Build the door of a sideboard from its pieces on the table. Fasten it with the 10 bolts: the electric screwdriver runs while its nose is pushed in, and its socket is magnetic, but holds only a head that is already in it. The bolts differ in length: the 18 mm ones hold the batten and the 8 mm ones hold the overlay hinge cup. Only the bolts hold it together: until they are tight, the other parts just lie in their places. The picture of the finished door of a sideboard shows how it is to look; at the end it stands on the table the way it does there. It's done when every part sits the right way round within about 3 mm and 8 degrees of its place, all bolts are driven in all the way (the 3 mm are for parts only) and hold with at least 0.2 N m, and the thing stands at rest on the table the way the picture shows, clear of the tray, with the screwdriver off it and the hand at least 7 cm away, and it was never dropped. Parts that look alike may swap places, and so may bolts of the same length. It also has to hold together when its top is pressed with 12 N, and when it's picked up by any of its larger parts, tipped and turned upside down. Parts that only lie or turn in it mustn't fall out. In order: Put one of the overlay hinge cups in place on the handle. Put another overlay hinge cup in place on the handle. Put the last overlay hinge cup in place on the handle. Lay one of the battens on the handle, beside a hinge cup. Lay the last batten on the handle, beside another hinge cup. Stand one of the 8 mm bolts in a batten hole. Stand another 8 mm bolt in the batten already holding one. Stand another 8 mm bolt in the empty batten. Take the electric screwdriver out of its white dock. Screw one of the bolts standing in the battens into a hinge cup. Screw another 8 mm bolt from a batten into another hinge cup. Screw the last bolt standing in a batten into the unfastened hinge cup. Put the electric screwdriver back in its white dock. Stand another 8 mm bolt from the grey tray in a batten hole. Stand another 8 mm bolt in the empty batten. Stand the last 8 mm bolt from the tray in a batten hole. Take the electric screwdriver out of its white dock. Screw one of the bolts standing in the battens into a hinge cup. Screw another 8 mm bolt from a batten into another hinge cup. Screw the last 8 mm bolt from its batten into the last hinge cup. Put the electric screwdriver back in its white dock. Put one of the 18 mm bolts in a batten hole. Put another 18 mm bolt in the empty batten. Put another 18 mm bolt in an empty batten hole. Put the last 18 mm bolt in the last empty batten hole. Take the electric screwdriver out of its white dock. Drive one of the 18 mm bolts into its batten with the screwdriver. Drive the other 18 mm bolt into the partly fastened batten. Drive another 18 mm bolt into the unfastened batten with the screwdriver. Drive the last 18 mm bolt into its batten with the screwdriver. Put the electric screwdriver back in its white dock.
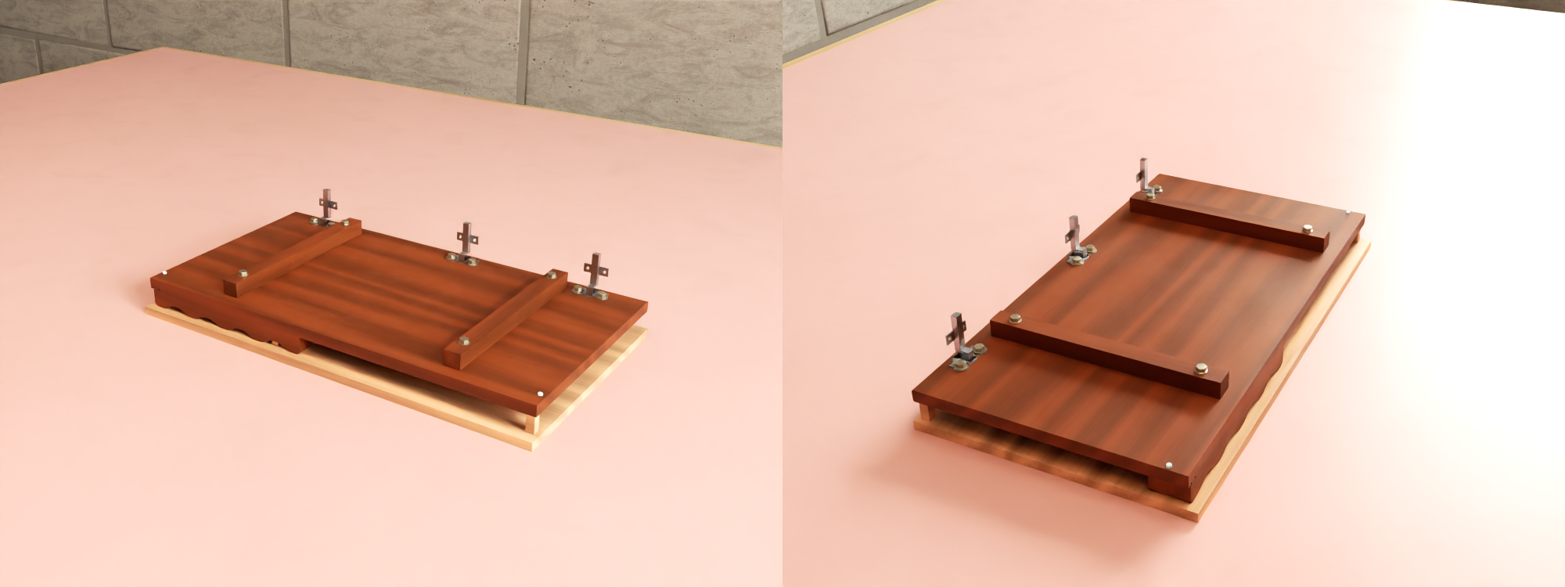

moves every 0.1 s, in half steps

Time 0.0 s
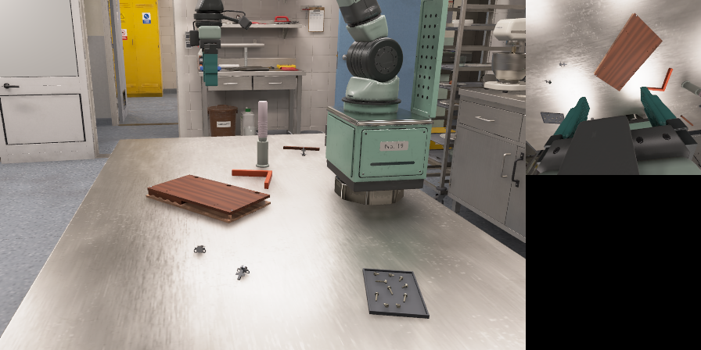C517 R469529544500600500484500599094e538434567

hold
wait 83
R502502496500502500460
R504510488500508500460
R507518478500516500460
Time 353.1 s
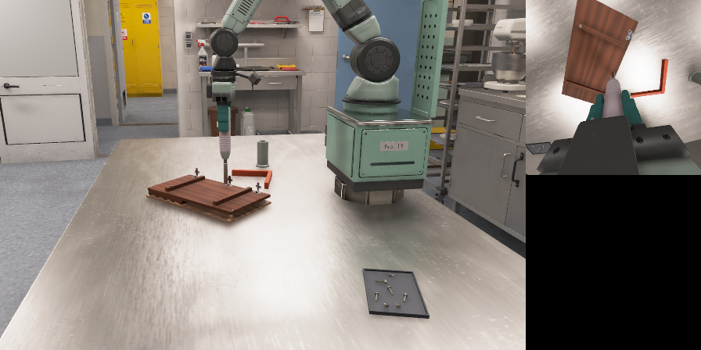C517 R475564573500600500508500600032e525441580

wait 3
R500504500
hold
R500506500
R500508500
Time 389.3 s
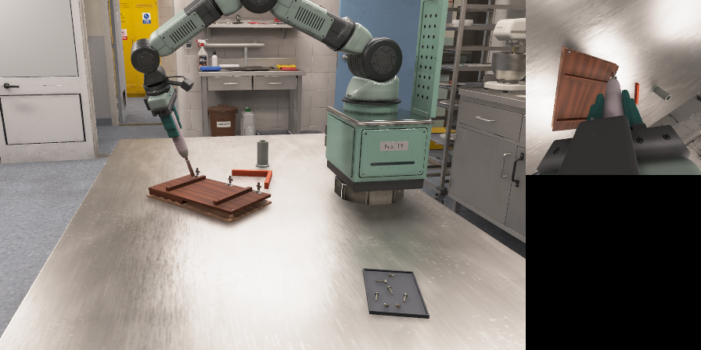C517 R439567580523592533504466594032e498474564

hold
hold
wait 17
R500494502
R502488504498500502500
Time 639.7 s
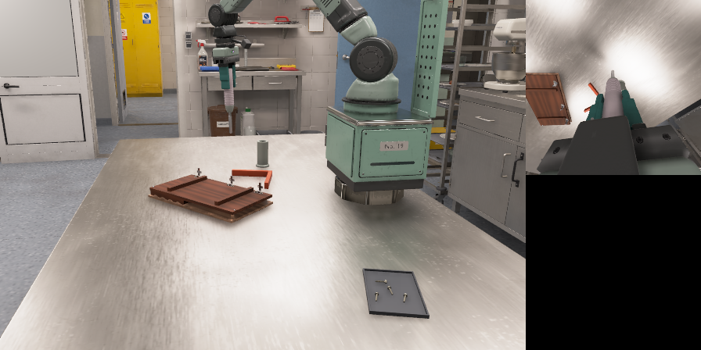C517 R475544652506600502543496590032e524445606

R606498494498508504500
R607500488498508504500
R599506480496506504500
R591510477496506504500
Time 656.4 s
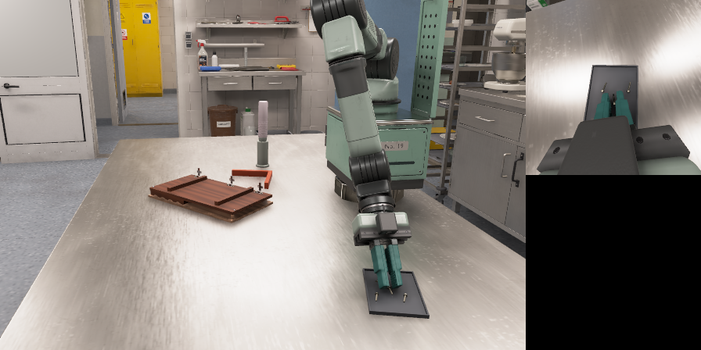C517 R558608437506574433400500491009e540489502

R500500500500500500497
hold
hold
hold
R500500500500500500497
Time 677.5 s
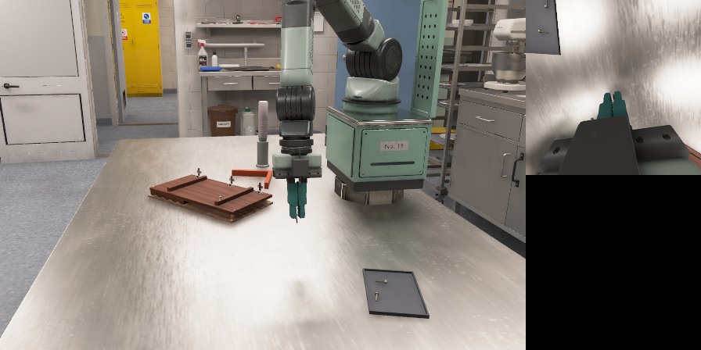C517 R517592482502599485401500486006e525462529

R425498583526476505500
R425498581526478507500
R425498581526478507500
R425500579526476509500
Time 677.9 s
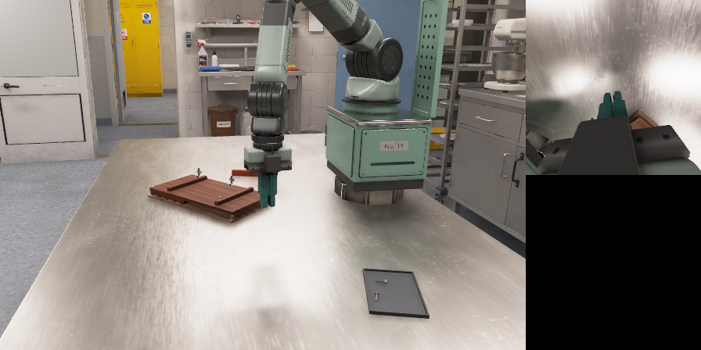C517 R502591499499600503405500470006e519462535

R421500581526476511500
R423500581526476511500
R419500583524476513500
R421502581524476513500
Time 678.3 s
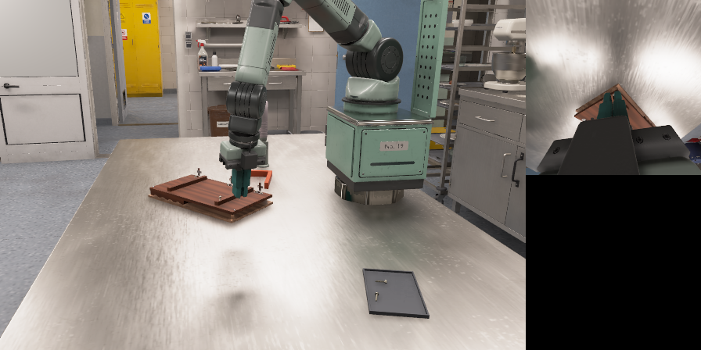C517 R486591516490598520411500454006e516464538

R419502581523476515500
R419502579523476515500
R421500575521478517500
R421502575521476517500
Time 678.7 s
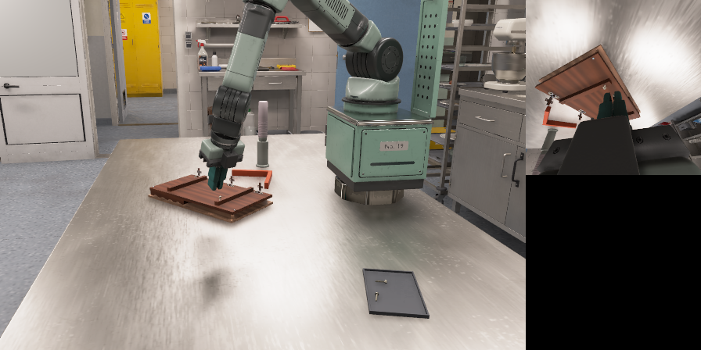C517 R469592532476592532420500440006e514466537

R421504577519476519500
R421506575519476519500
R423508571517478519500
R430512565515480517500
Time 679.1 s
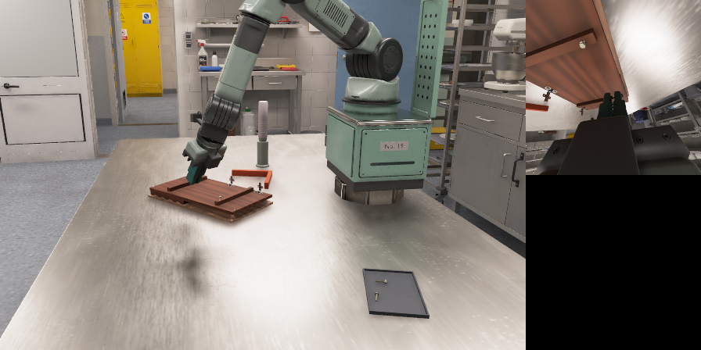C517 R453593548460583539431500428006e514472532

R440516554513482515500
R457518538510486512500
R471520525506492508500
R488518512502496504500
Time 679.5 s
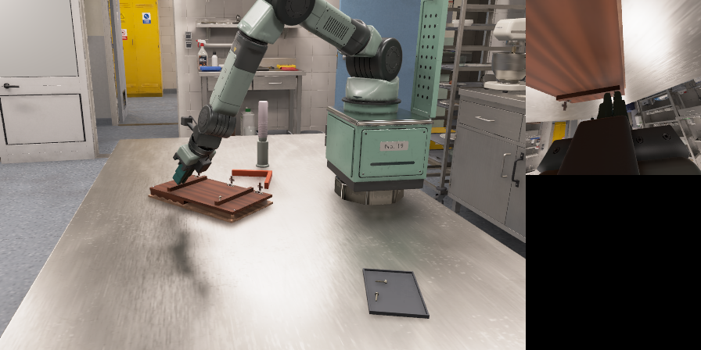C517 R443596557449576540439501421006e514481525

R496512504
hold
R500502498
hold
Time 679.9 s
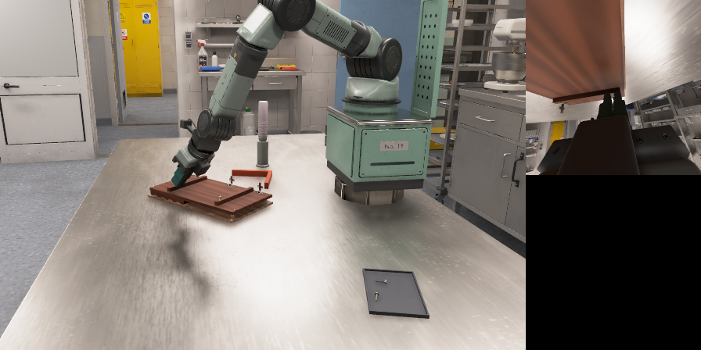C517 R443598557448576540439501421006e514483523

hold
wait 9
R500500502
R496500504
R494500508
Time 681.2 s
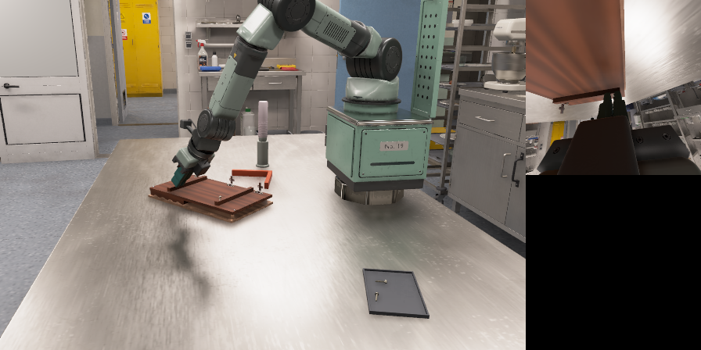C517 R443598557448576540439501421006e514484524

R492500508
R492500508
R492502506
R492502506
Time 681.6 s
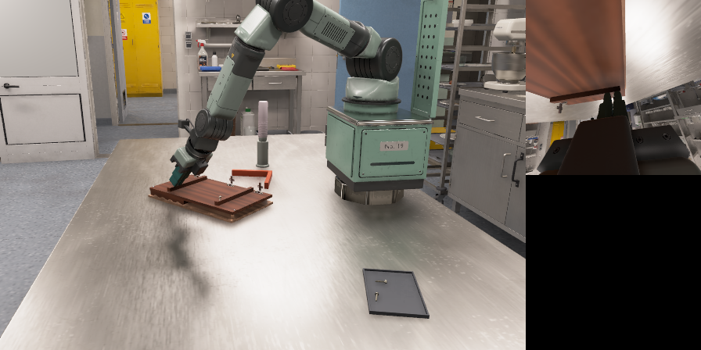C517 R441598559449576540439501421006e513484525

R494502504
hold
R498502500
R500502500
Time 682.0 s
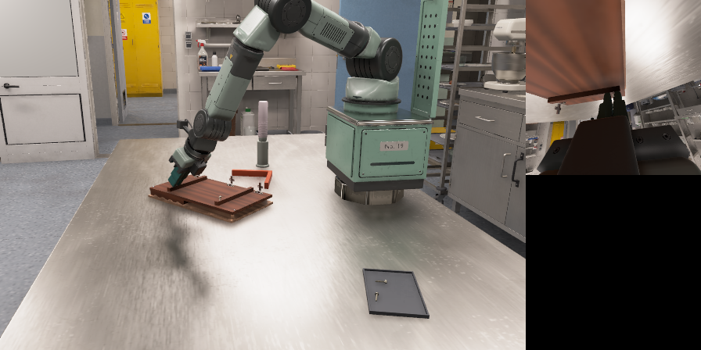C517 R440599559448576540439501421006e512485525

hold
R500502500
R500504500
hold
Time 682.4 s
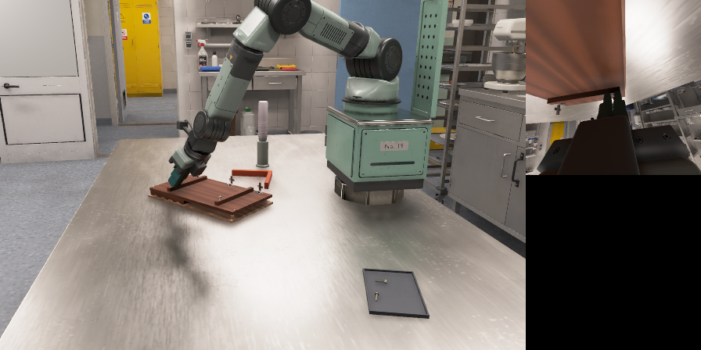C517 R440599560449576540439501421006e512485525

R500504500
hold
R500504500
hold
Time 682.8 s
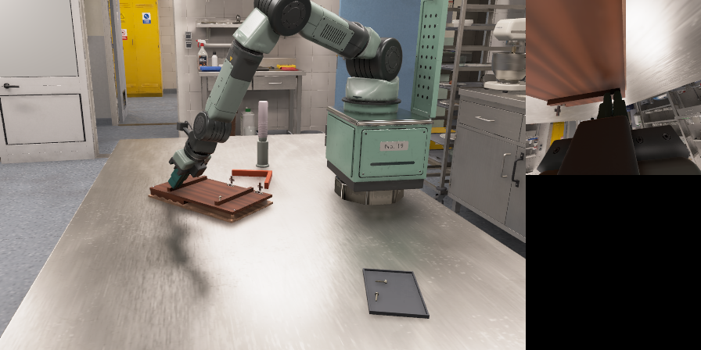C517 R440600559448576540439500421006e512486525

R500504500
hold
R500504500
R500502500
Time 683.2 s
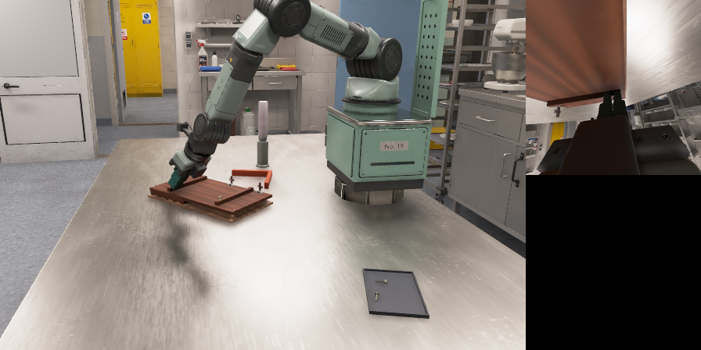C517 R440600559448576540439501421006e512486524

hold
hold
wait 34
R500500500500500502515
R500500500500500502506
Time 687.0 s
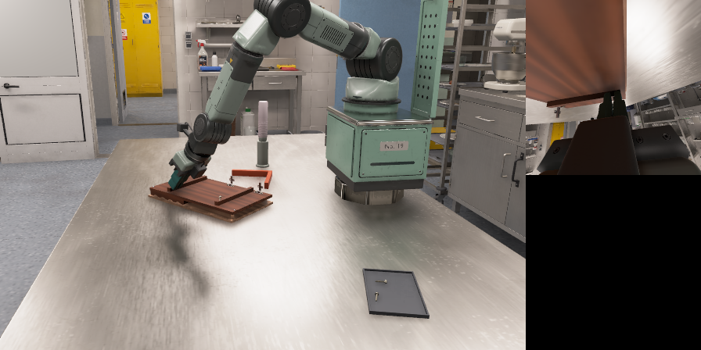C517 R440600559448576540439500421006e512487524

R500502500500500500500
R500500500
hold
hold
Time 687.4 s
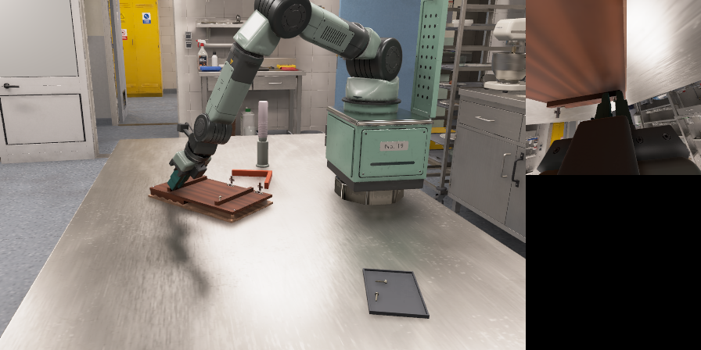C517 R440601559448576540439500421012e512487524

R500494500
R500484500
R500474500
R500472502
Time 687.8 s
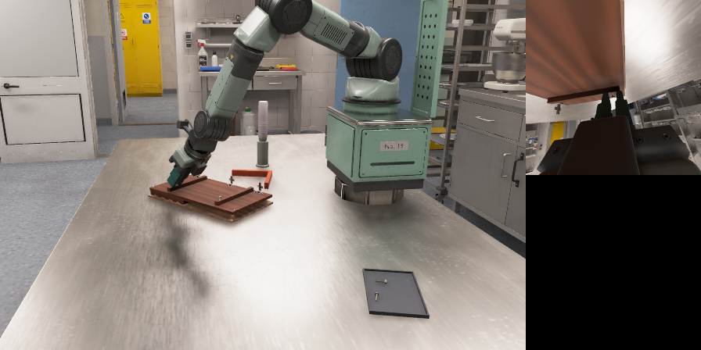C517 R440598559448576540439500421012e513484525

R502472494498504498500
R505478480496510496500
R509482462492518492500
R516486449488524488500
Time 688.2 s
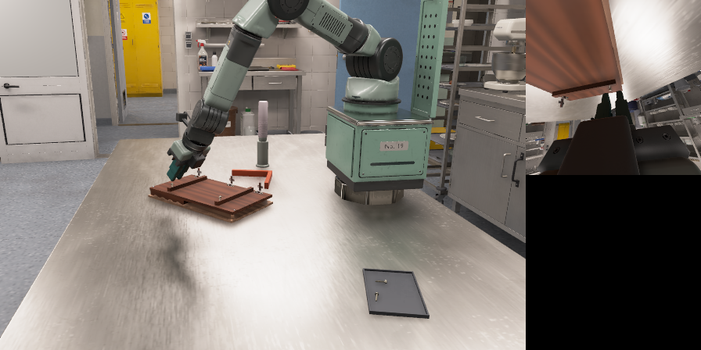C517 R441593556453578541434500425012e511477532

R520488441485528483500
R524492435483530483500
R526494433483532485500
R527498429483534485500
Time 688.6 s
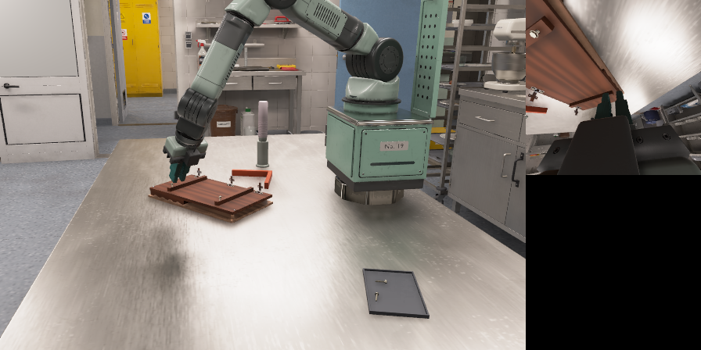C517 R446591543470587540420500440012e507474541

R529500431480534487500
R530498433480532489500
R533498429480532491500
R535498431480534491500
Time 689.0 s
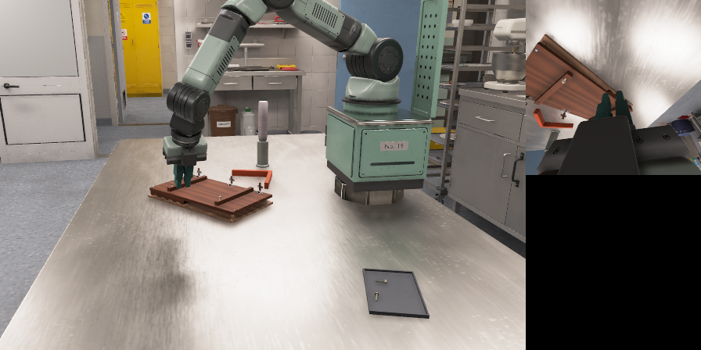C517 R452590528486593533408500461012e505476542

R537500431480534493500
R536500433480534495500
R530500445484528495500
R515500473e487506518
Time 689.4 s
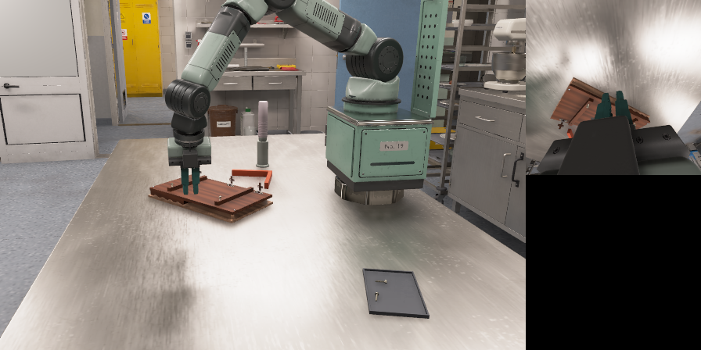C517 R459590515496597523401500483012e505476541

Re479508533
Re477510537
R502500494498504500500e483508527
R517500471492516500500
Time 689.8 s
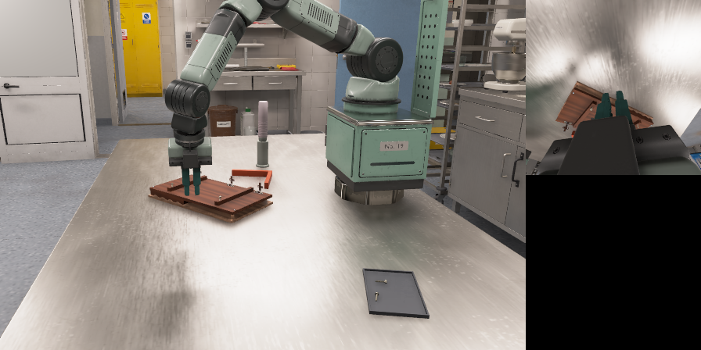C517 R460590514497598521401500485012e501478547

R534500445484526499500
R545500432482532499500
R545500432482536499500
R545498432484536501500
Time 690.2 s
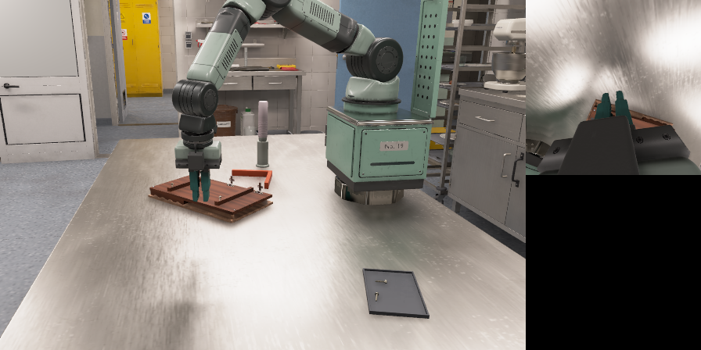C517 R467590502501599510400500507012e503477544

R546498434484536501500
R548500434486536501500
R550502438490538502500
R556502436494540502500
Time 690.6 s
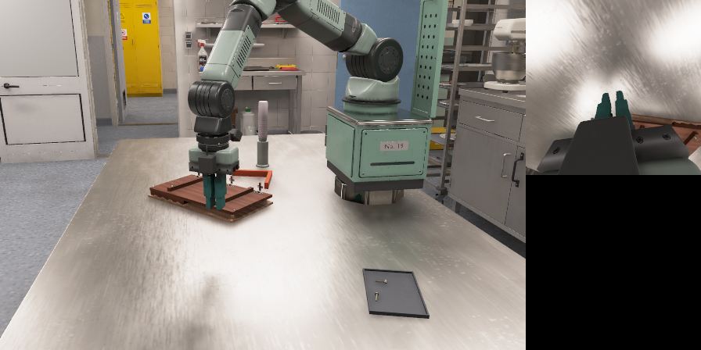C517 R477590488501600501405500533012e508475538

R558502438498540502500
R560502440500538502500
R564502440498538502500
R562504446494538504500
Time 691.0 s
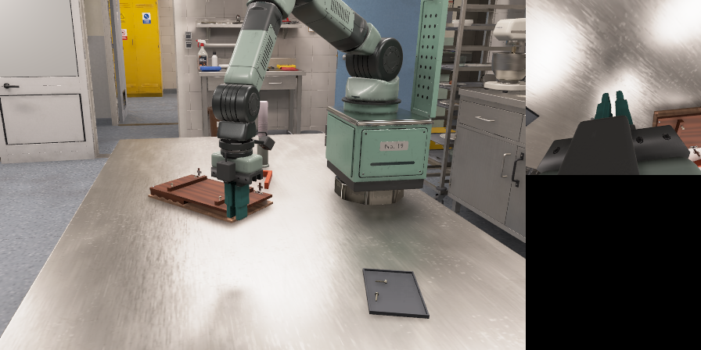C517 R490591476499600500418500558012e517474527

R562504448492536506500
R562504450490536510500
R560502452490536512500
R560504456487536514500
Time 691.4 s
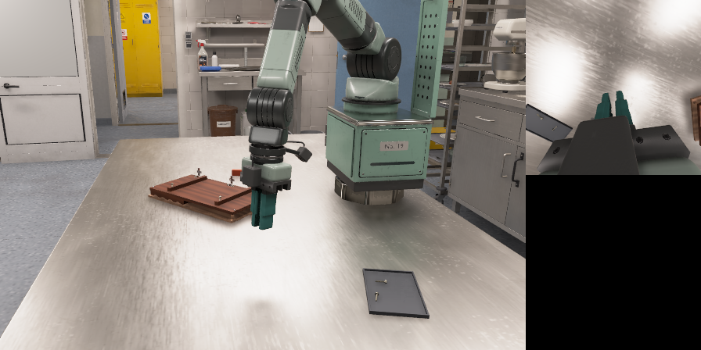C517 R502592465492600494436500577012e529471517

R560504460489536516500
R561506462489534516500
R561504462491534518500
R561506466491534518500
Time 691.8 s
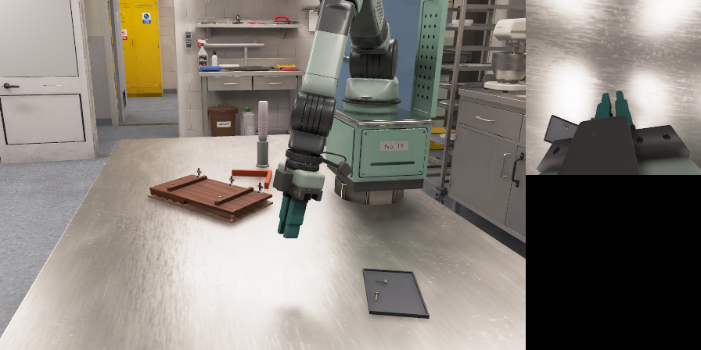C517 R514593457479597490457500590012e549470507

R561506468493534520500
R561508472493534520500
R563508474495534522500
R563508478495534522500
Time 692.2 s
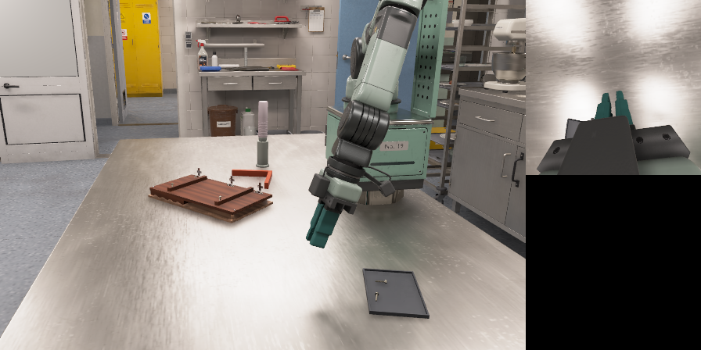C517 R527594452464593493480500598012e575475499

R563508478497532522500
R561510482499532522500
R563512484499532524500
R565514486501532524500
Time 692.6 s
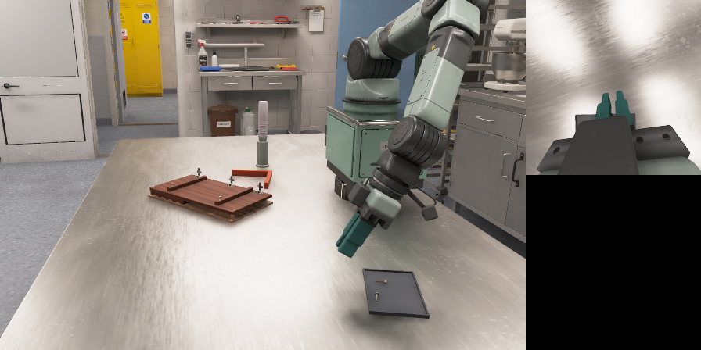C517 R540596448449586501503500600012e598487496

R562516488503532524500
R556520492503530520500
R552524496503524518500
R538530499503518514500
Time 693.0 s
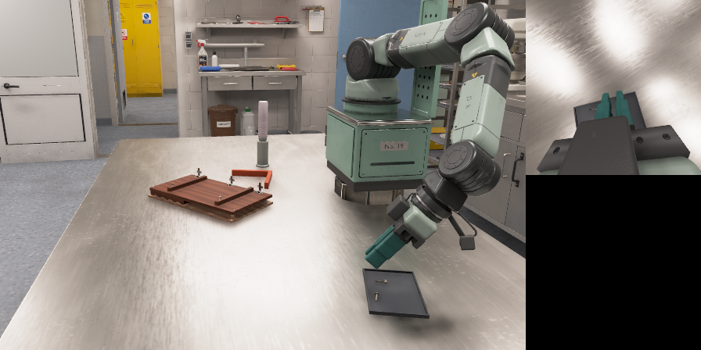C517 R552600446439578515524500597012e610502496

R528532499504512510500
R512526500502506504500
R504516500500502502500
R498508500
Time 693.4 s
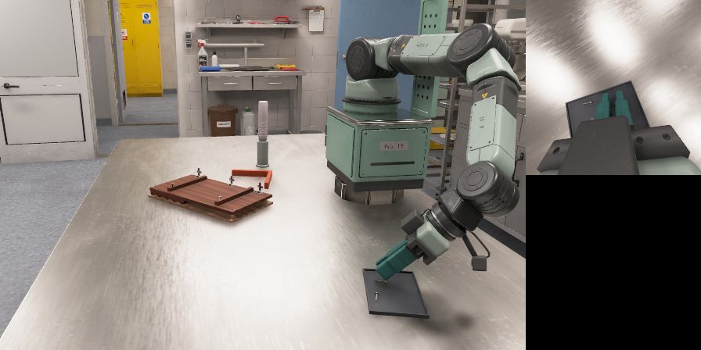C517 R556605446436574520529500596012e611511496

hold
hold
hold
hold
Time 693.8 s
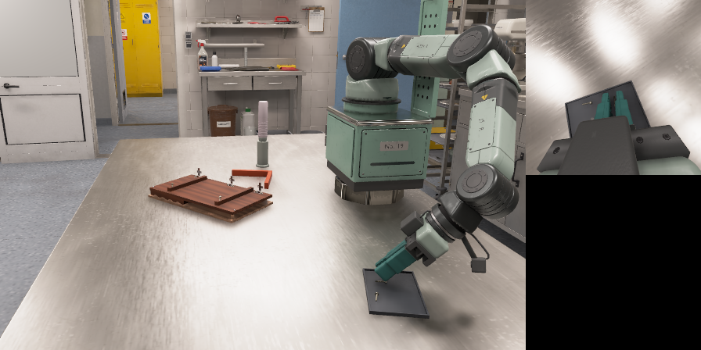C517 R555605446436574519529500596012e611511496

hold
hold
hold
hold
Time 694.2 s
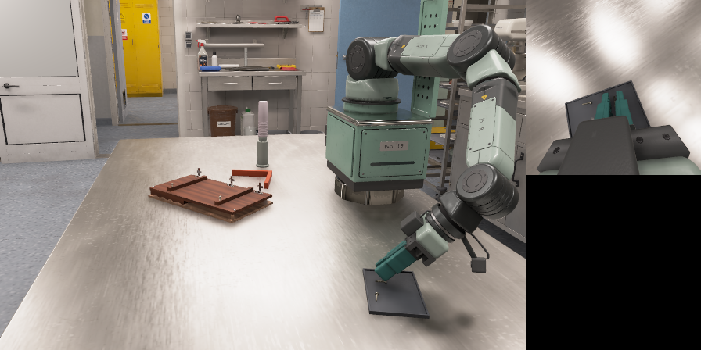C517 R555605446436574519529500596012e611511496

hold
hold
hold
hold
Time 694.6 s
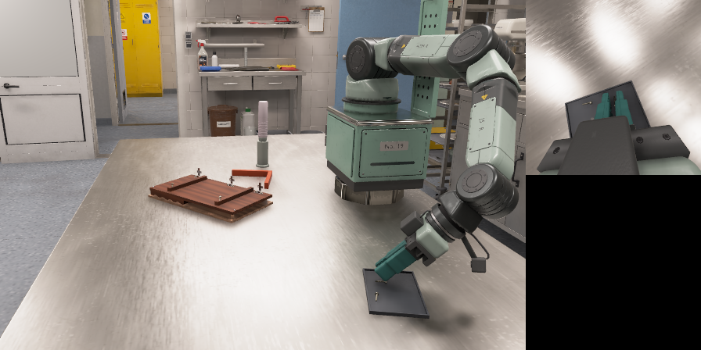C517 R555605446436574519529500596012e611511496

R502506500
R502510500
R500510500
R500506498
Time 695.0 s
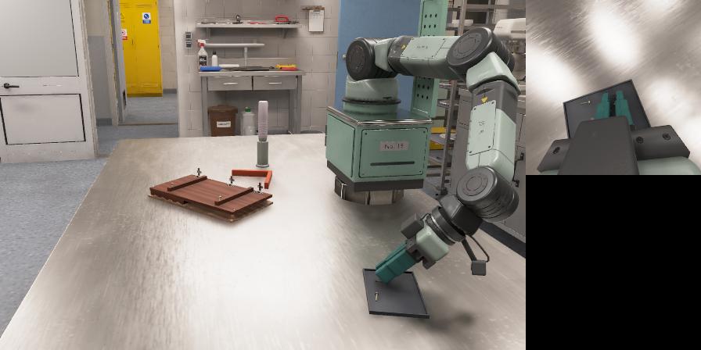C517 R556607446436574519529500596012e611512496

R500506500
R500506500
R498506502
hold
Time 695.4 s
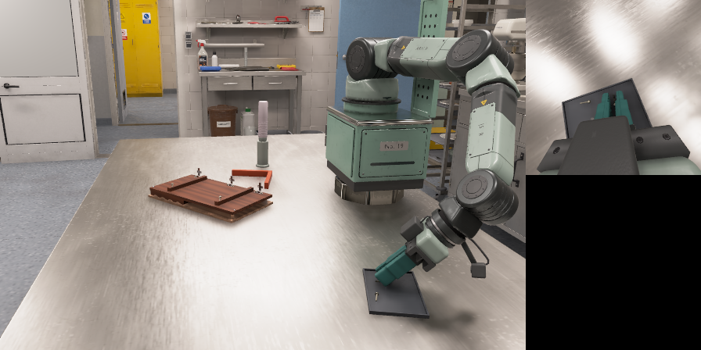C517 R556608446436574519529500596012e611513496

R500502500
R500502500
R500500500
hold
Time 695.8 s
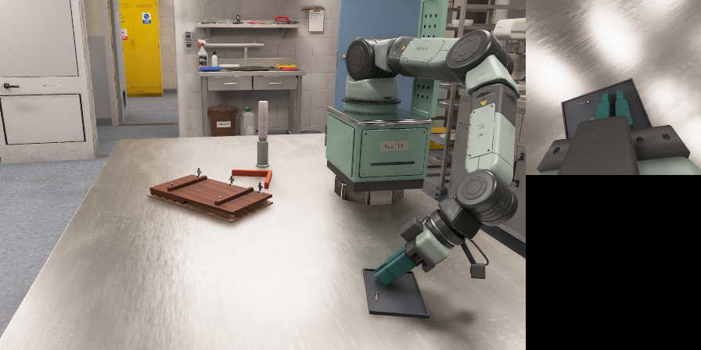C517 R556608446436574519529500596012e611513496

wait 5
R500500500500500500496
hold
hold
R500500500500500500497
